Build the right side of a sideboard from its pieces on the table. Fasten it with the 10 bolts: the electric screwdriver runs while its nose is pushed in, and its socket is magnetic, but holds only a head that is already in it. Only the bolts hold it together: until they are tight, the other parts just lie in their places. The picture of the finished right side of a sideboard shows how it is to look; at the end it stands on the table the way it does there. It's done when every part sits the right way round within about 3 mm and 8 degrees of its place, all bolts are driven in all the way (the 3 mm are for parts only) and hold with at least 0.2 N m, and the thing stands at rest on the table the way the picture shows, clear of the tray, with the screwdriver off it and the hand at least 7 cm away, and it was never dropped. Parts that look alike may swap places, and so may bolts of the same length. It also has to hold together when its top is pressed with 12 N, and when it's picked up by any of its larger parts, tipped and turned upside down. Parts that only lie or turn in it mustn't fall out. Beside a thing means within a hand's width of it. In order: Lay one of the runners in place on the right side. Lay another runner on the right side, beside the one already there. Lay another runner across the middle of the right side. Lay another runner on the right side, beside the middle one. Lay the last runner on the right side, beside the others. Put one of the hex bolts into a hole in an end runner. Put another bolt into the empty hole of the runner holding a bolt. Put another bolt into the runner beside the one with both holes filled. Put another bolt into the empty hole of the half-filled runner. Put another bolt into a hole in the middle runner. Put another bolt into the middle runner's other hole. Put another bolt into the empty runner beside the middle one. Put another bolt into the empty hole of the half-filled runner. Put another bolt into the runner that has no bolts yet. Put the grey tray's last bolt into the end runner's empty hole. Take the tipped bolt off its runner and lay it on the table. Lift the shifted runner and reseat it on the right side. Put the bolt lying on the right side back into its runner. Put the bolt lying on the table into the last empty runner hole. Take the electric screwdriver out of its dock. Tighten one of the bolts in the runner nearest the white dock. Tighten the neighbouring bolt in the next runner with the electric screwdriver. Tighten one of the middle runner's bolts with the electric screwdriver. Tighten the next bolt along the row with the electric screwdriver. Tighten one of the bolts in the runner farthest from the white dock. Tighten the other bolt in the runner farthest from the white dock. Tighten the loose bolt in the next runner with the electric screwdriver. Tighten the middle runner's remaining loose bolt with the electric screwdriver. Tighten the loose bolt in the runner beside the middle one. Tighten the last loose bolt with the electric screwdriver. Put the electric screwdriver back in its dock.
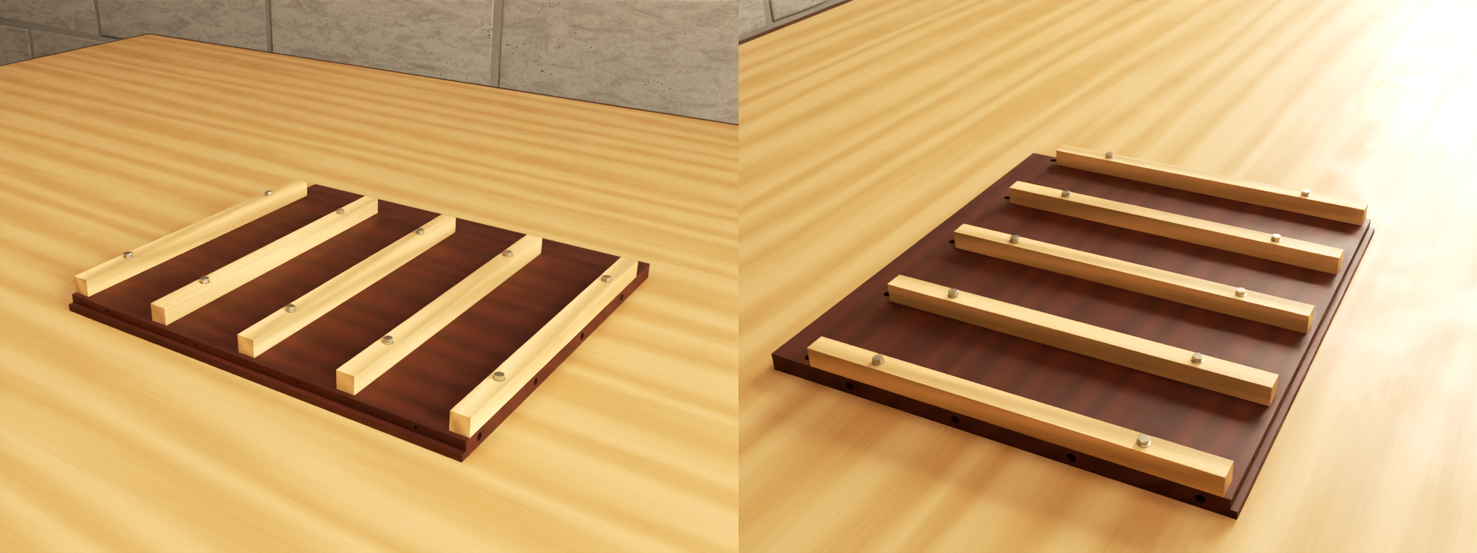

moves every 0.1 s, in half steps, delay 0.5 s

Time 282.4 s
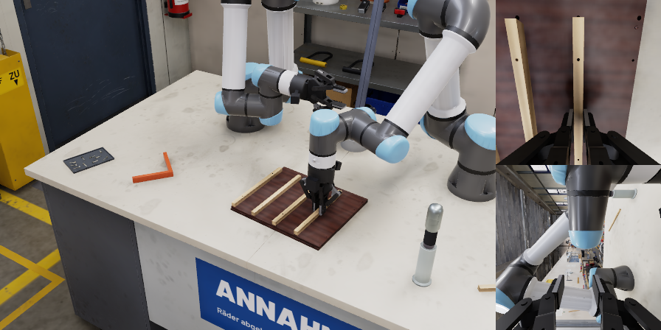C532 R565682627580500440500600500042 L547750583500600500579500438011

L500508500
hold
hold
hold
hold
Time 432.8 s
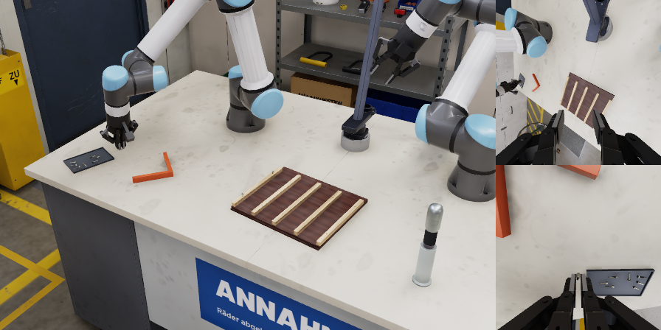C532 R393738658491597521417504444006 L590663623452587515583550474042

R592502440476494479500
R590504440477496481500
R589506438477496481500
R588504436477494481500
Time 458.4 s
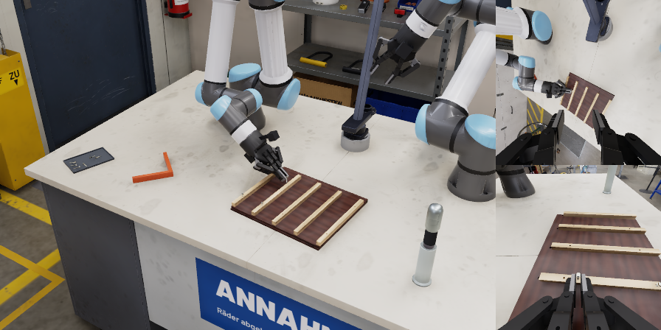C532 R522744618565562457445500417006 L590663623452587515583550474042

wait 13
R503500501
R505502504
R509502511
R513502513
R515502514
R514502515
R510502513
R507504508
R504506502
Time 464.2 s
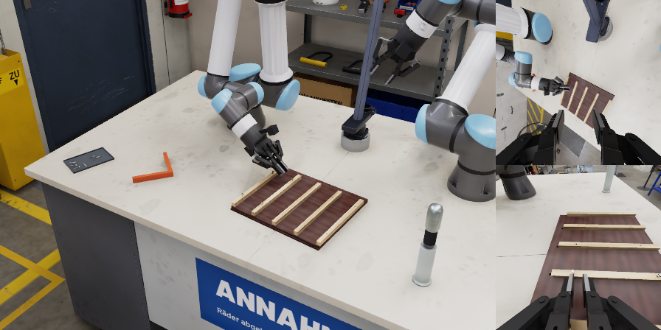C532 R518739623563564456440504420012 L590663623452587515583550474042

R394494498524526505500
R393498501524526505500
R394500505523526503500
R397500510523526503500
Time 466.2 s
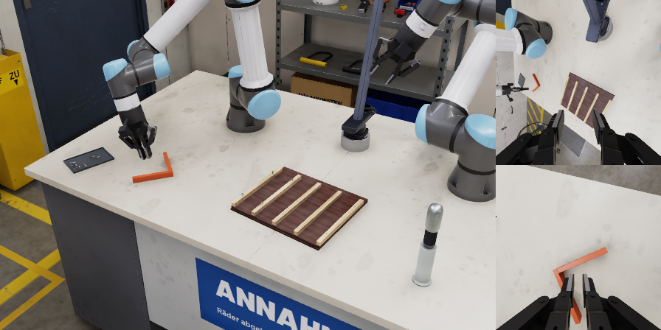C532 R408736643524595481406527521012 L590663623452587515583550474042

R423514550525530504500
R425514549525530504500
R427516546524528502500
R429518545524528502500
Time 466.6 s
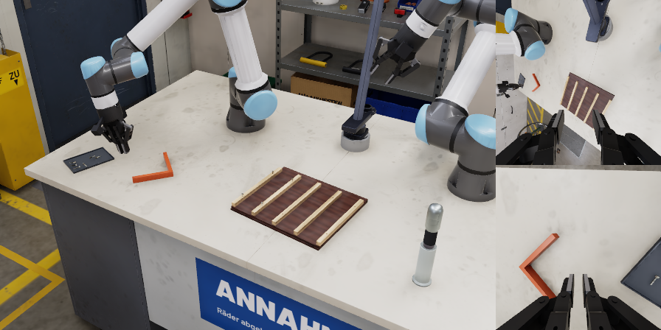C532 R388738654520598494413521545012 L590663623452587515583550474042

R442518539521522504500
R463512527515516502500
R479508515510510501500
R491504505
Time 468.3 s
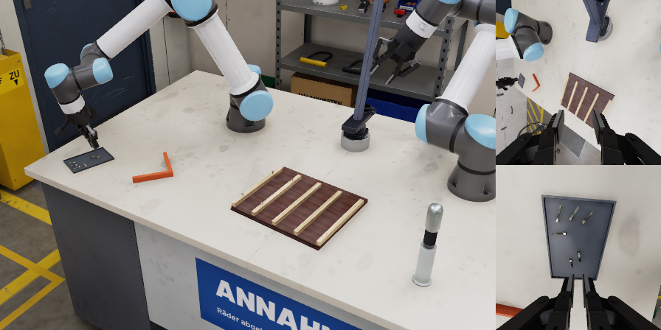C532 R363744672520597517435500576012 L590663623452587515583550474042

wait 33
R497502499502498499500
R496506498504496495500
R494510494510494489503
R490516492516490484500
R488520491519488482494
R488520491519488482500
R489518490518488483500
R493518492513492487500
R497516495508496493500
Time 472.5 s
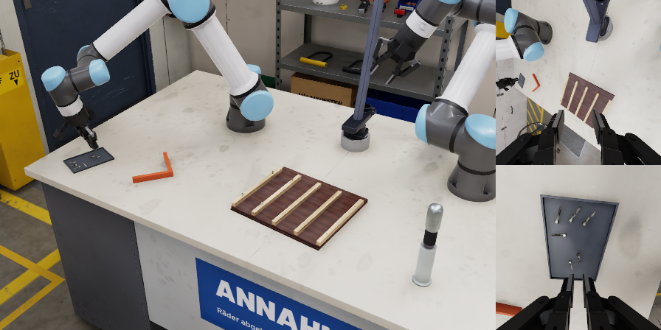C532 R362745671524594523432500573015 L590663623452587515583550474042

R498512497
R500510500
R501508502
R498506501
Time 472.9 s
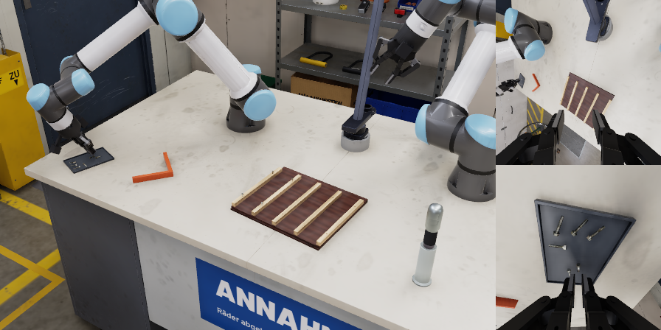C532 R359749669534586538426500567010 L590663623452587515583550474042

hold
R500506500500500500495
R501506502500500500495
hold
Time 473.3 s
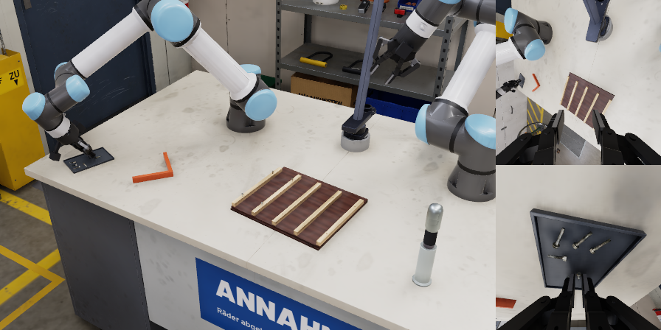C532 R359752668535585540425500566010 L590663623452587515583550474042

hold
hold
hold
hold
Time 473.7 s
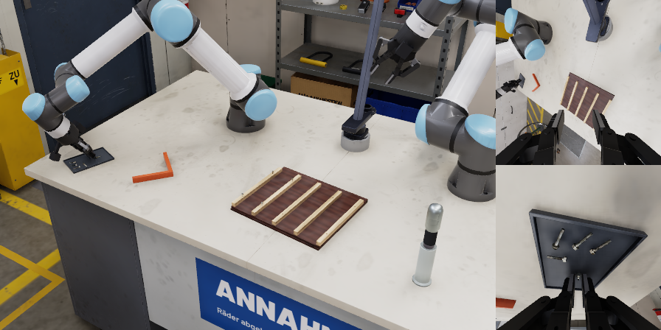C532 R359752668535585540425500566006 L590663623452587515583550474042

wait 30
R501502502
R503494501
R508482498497498499500
R528466488492494498500
R552456481487490498500
R572456473482486497500
R588462468479482496500
R595468464476480495500
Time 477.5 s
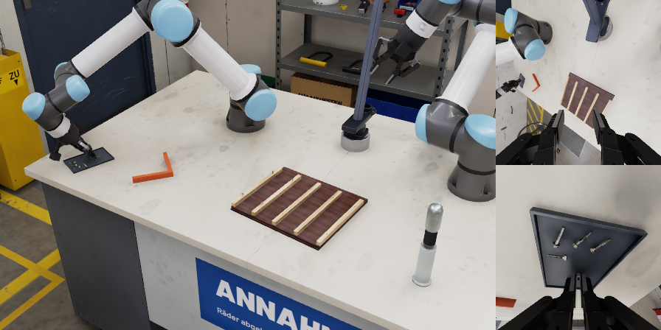C532 R360750668535585539424501565006 L590663623452587515583550474042

R595472460475480494500
R598476458474480495500
R599478460474482495500
R598484458474482495500
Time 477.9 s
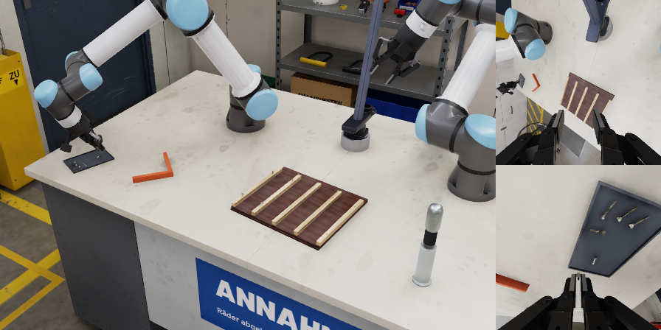C532 R375741663533589532418510556006 L590663623452587515583550474042

R598490458474480495500
R598492461474480495500
R599492462472480496500
R602496460472480496500
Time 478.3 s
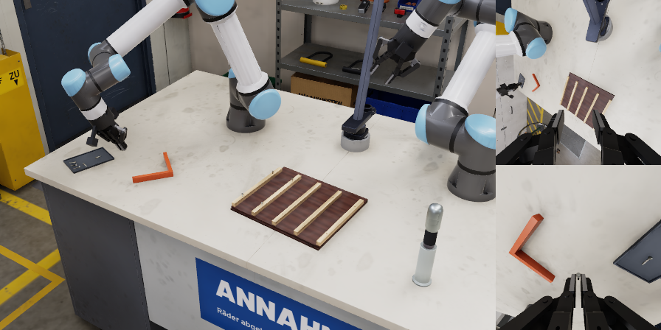C532 R396736654532593520411522540006 L590663623452587515583550474042

R603498457472480496500
R601500459472480496500
R600502461472482496500
R601504463472482496500
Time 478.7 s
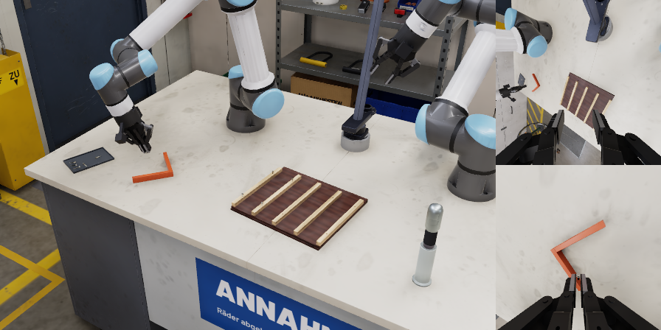C532 R418734645533594507407531520006 L590663623452587515583550474042

R601506463472480496500
R602506465472480496500
R602506465472480496500
R600506464470480497500
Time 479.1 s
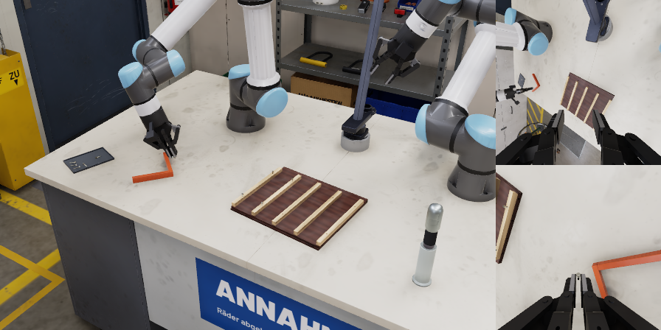C532 R440734636535593493406535500006 L590663623452587515583550474042

R602504465470480497500
R603506466470480497500
R605506465470480497500
R603506466470480497500
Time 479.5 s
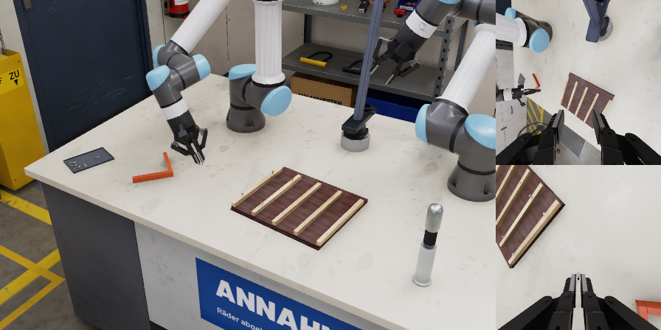C532 R463735629539590480409535478006 L590663623452587515583550474042

R602508467470480497500
R601510470470478497500
R601508470468478498500
R603506469467478496500
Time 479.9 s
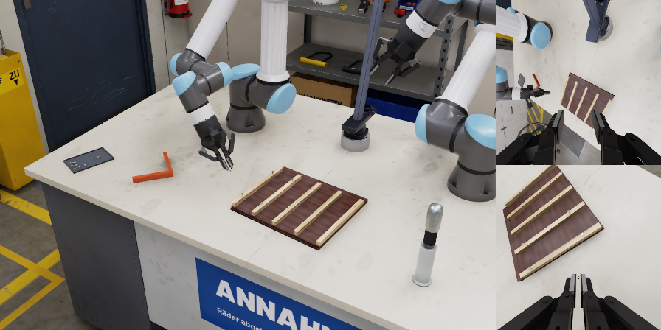C532 R485737621545584468415529457006 L590663623452587515583550474042

R604506468469478495500
R602506467470478497500
R593506473471480499500
R571514483477486497500
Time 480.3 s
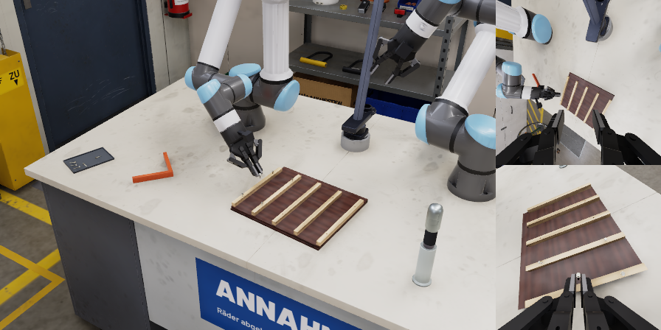C532 R508738614551576459424518438006 L590663623452587515583550474042

R549520489486492497500
R525520495493496497500
R511518498
hold
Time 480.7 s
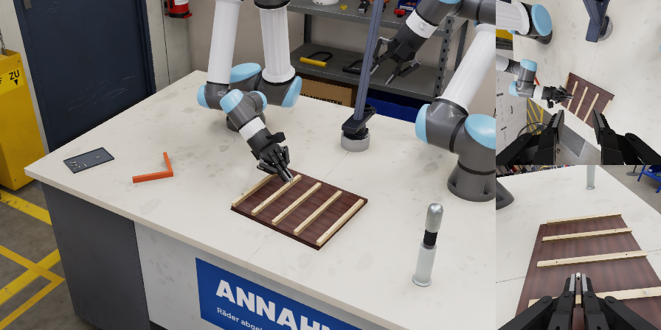C532 R530740608559566453435504424006 L590663623452587515583550474042

R500504500
hold
hold
hold
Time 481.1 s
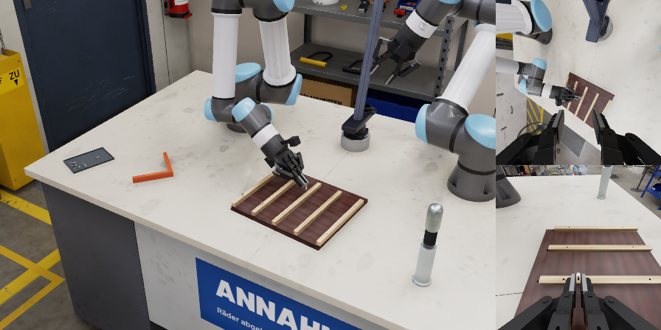C532 R537743607561562452438500421006 L590663623452587515583550474042

hold
hold
hold
hold
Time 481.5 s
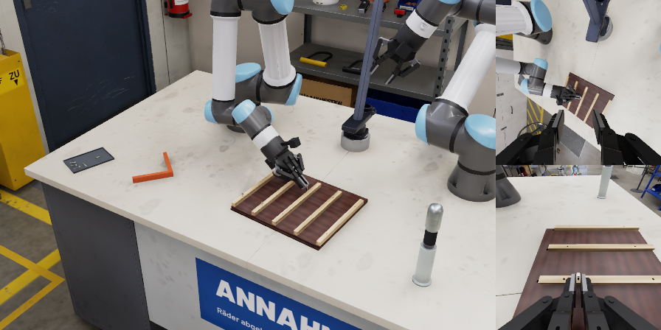C532 R537744607562562452438500421006 L590663623452587515583550474042

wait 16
R502500503
R506502506
R511502510
R513502513
R514502515
R514502515
R512504512
R509504507
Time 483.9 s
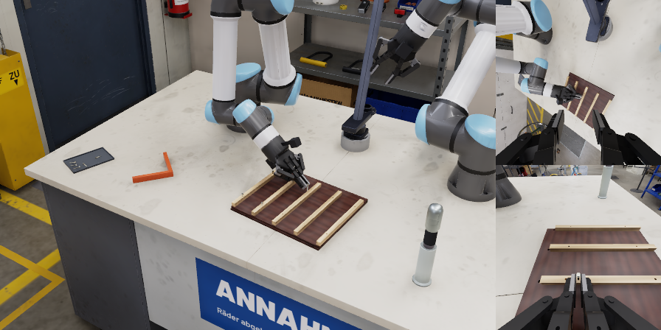C532 R538744608562562452438500421006 L590663623452587515583550474042

R504506502
hold
R500504500
R500506500
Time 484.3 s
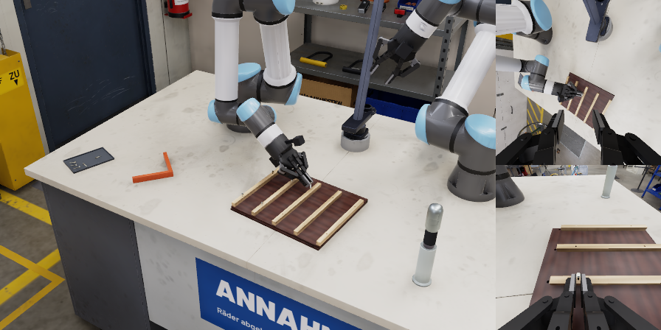C532 R541745612562562452438500421006 L590663623452587515583550474042

R500506500
R499504498
R500504500
hold
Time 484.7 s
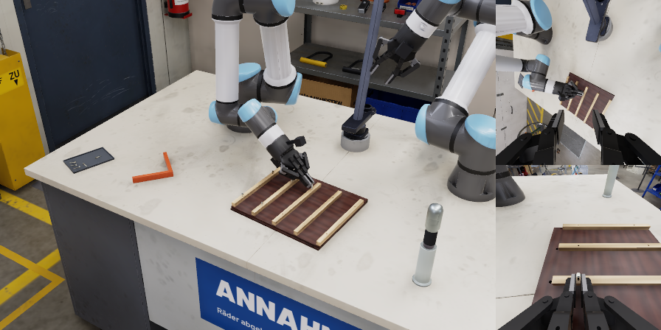C532 R541746612562562452438500421006 L590663623452587515583550474042

hold
hold
hold
hold
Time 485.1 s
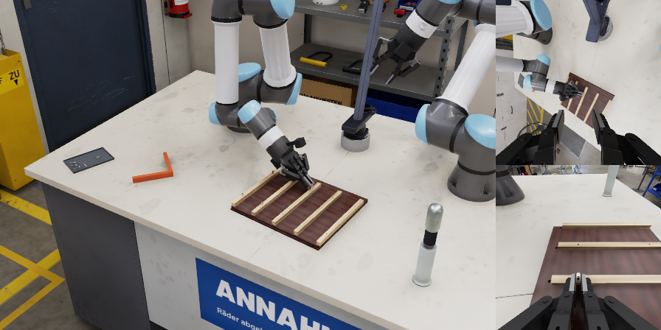C532 R541747612562562452438500421006 L590663623452587515583550474042

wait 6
R502500499500500500506
hold
R500500500
hold
hold
hold
hold
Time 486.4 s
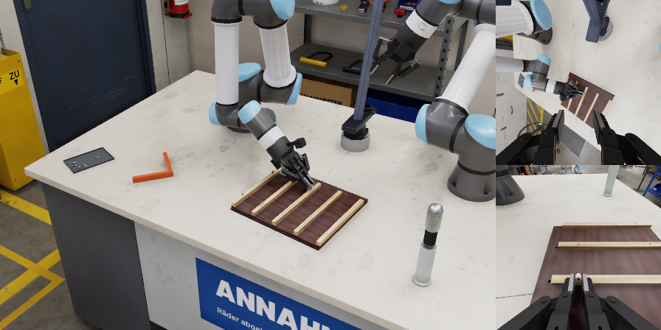C532 R542747612562562452438500421012 L590663623452587515583550474042

R495492503
R490480506
R473470509503504501500
R452462510509510499500
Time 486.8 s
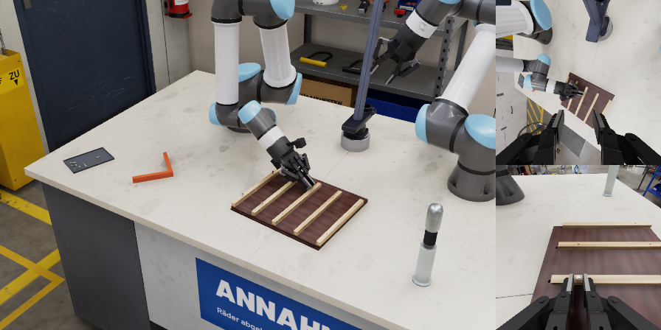C532 R542747612562562452438500421013 L590663623452587515583550474042

R429466505516518500500
R409480500522524501500
R400490499524526502500
R395490500525528504500
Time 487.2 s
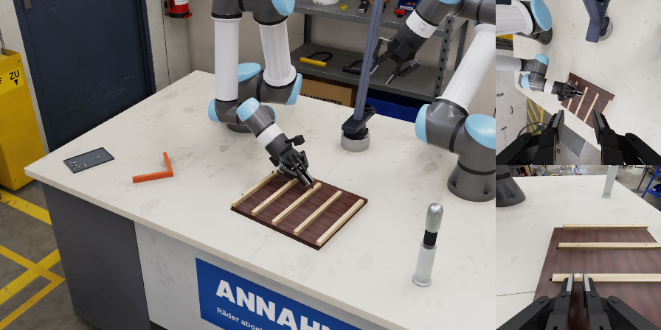C532 R539743613561562451437500422012 L590663623452587515583550474042

R394490502525528504500
R391492504525528504500
R390494507524526502500
R391492509524526502500
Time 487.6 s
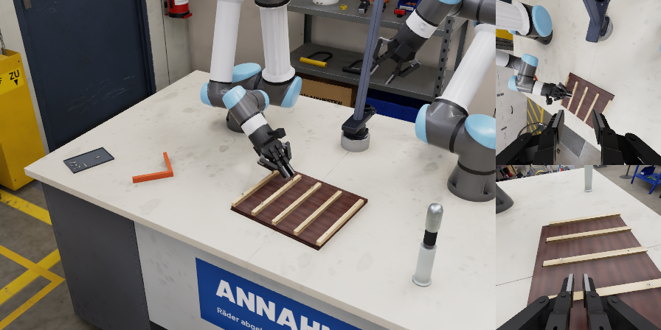C532 R520738614554569451426511434012 L590663623452587515583550474042

R392496511523524503500
R391500512523524503500
R389502517523524503500
R391502521521524504500
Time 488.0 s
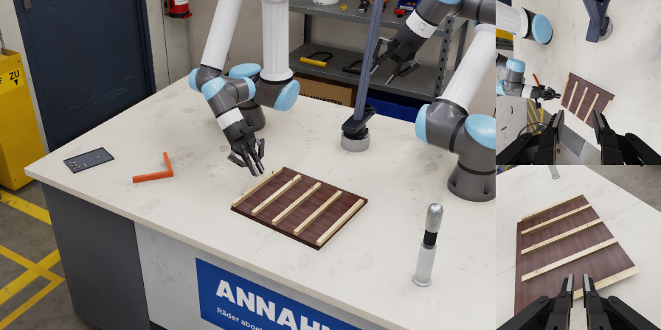C532 R497736615544577454414521453012 L590663623452587515583550474042

R392502522520522502500
R392504522522522501500
R395504527522524501500
R397502534521524504500
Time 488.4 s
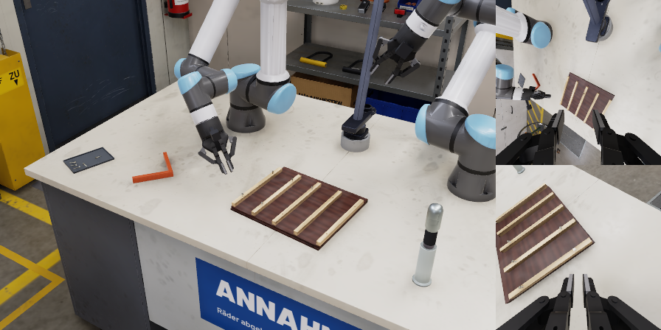C532 R473736618536584460407526473012 L590663623452587515583550474042

R397502538521522504500
R397504543522522501500
R398504547522524501500
R399504549522524501500
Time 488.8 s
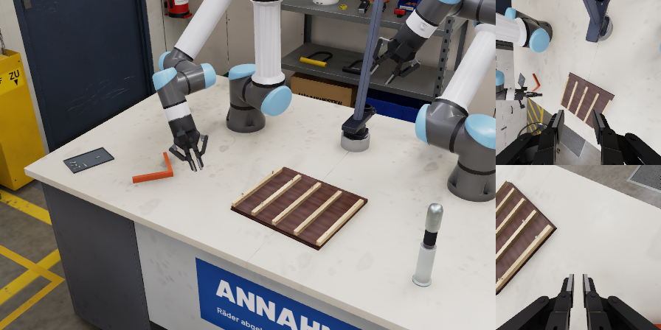C532 R450736623529590467404529493012 L590663623452587515583550474042

R402506551522524501500
R405508556523524503500
R408506557523524503500
R403506560524526502500
